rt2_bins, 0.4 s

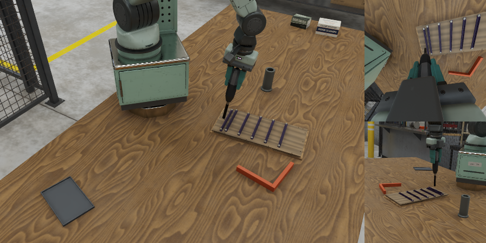R 206 249 190, -6 -10 -99, 62 78 -12, 30. Camera 1068 -148 809, -74 19 -65, 24 97 1

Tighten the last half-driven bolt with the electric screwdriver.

0 143 96 130 150 122 127 255
